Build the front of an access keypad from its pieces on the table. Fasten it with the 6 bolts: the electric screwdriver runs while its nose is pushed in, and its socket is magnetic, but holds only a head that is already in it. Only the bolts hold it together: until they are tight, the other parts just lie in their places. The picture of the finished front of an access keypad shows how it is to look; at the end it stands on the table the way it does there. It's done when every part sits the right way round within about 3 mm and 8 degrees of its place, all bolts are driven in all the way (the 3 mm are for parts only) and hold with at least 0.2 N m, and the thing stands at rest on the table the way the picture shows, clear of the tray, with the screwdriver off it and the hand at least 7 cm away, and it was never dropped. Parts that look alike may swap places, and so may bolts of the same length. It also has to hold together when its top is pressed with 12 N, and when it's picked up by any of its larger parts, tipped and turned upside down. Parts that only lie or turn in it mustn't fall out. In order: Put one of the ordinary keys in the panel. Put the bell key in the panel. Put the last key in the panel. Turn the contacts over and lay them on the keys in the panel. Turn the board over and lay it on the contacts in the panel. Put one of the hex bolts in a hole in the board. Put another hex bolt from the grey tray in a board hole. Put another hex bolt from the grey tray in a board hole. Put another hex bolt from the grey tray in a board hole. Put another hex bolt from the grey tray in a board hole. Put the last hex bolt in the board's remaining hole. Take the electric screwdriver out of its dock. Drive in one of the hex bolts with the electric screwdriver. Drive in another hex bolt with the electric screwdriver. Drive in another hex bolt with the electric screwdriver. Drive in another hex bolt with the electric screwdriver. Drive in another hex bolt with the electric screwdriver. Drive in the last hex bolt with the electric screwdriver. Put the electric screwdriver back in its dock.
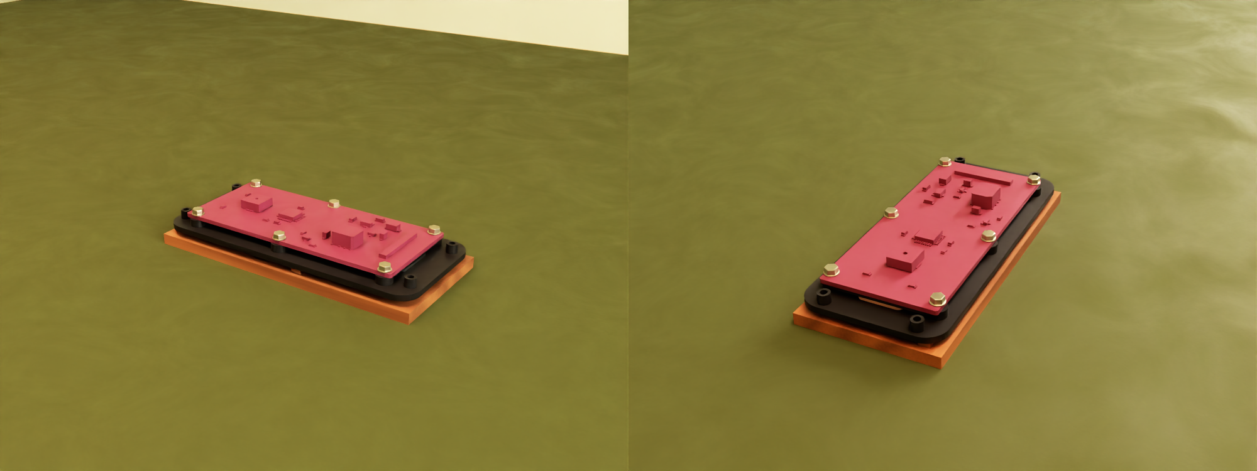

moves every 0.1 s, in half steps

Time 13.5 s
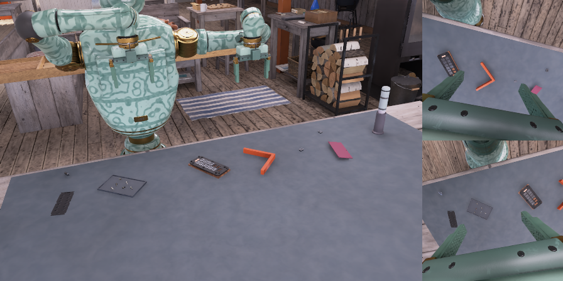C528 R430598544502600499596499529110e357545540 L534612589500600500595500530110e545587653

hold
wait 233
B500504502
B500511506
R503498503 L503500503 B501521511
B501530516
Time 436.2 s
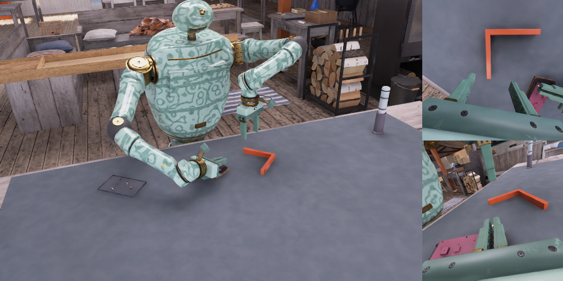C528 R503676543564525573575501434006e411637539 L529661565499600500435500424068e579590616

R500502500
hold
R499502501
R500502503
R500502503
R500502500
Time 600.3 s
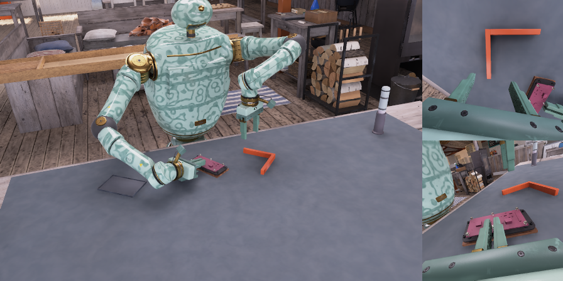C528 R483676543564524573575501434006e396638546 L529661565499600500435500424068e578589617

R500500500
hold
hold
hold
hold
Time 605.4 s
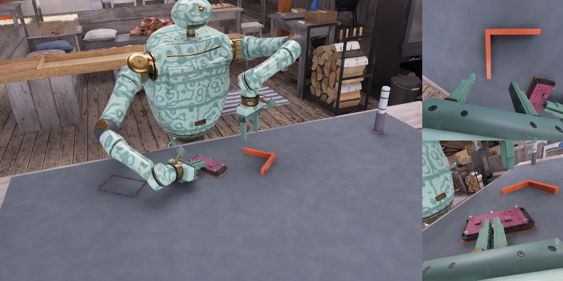C528 R483678543564524573575501434006e396642548 L529661565499600500435500424068e578589617

hold
hold
hold
hold
hold
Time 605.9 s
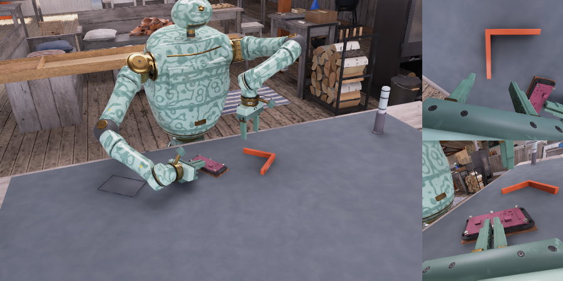C528 R483678543564524573575501434006e396642548 L529661565499600500435500424068e578589617

hold
hold
hold
hold
hold
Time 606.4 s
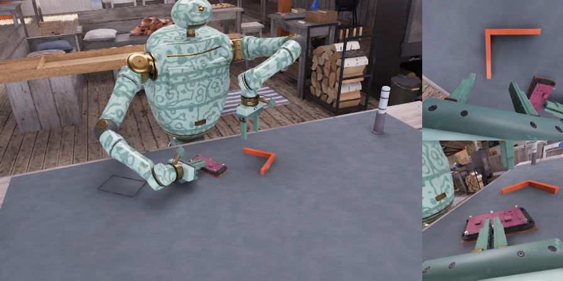C528 R483678543564524573575501434006e396642548 L529661565499600500435500424068e578589617

hold
hold
hold
hold
hold
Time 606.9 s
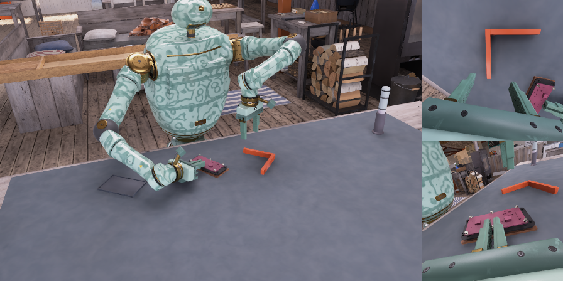C528 R483678543564524573575501434006e396642548 L529661565499600500435500424068e578589617

hold
hold
hold
hold
hold
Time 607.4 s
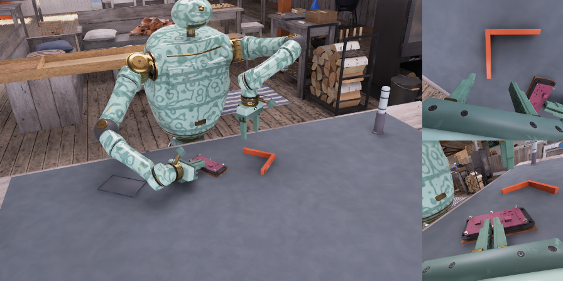C528 R483678543564524573575501434006e396642548 L529661565499600500435500424068e578589617

R499502501499500501506
hold
hold
R500498500
R500494500499500499504
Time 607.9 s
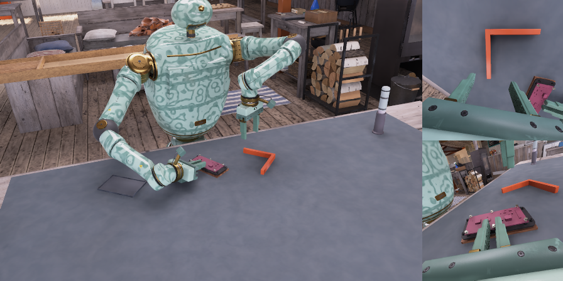C528 R482678543564525573575501434012e396642548 L529661565499600500435500424068e578589617

R500484500
R499470501500500500500
R500452500
R500446500
R499456501
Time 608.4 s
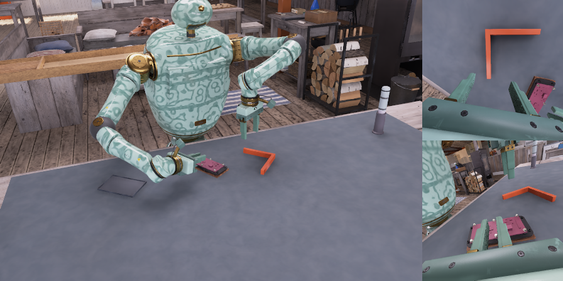C528 R482669543564525573575500434016e393639547 L529661565499600500435500424068e578589617

R499470501500500500505
hold
R499496501500500500497
hold
hold
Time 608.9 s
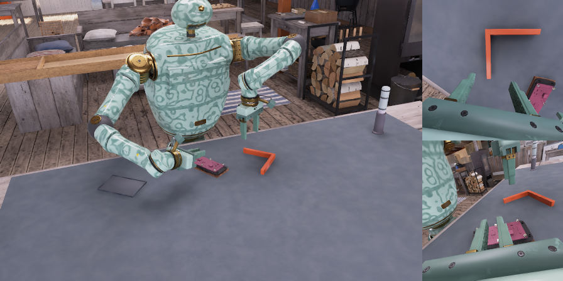C528 R482666543564525573575500434018e392637547 L529661565499600500435500424068e578589617

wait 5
R500498500
hold
hold
B500500499
B500503492
B500509477
B500515461
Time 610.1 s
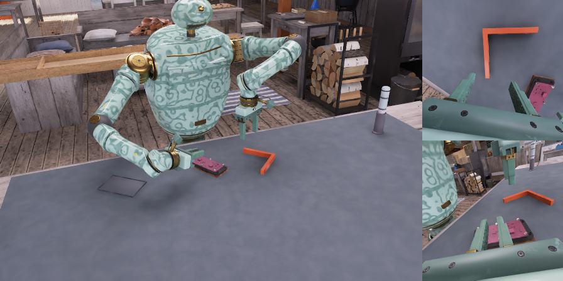C528 R480666543566525571573500432018e390637549 L527661564499600500433500426068e578589614

B501520448
B501523438
B501526431
B502527429
B502526432
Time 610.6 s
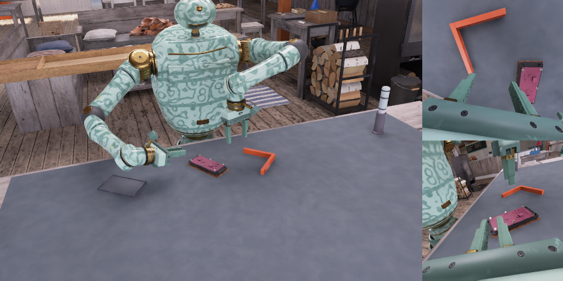C528 R463666546580525554556500417018e377637573 L514661556499600501418500443068e574589593

B501523438
B501519449
B500514463
B500508479
hold
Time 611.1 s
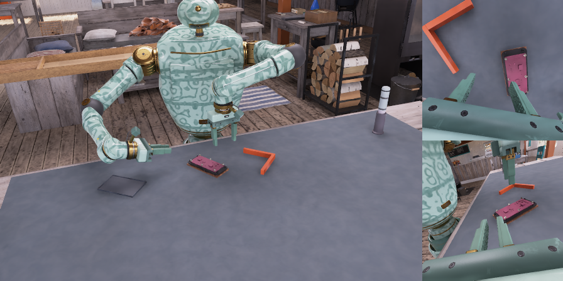C528 R451666550588525540541500409018e371637591 L503661552499600501410500457068e569589579

hold
hold
hold
hold
hold
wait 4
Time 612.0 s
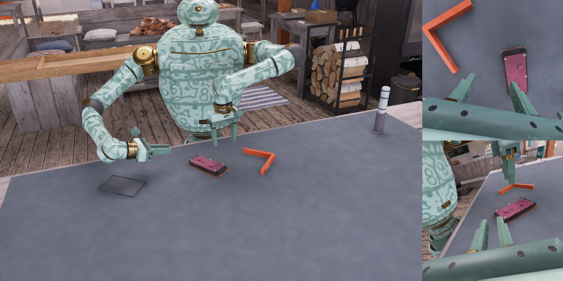C528 R451666550588525540541500409018e371637591 L503661552499600501410500457068e569589579

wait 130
B500500501
B500498511
B500495527
B500493539
B500493539
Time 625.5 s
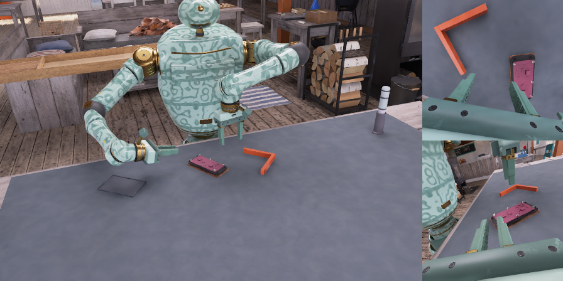C528 R460666548585525547549500413018e375637584 L511661554499600501414500449068e573589585

B500495526
hold
hold
hold
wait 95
R501500501 L501498501
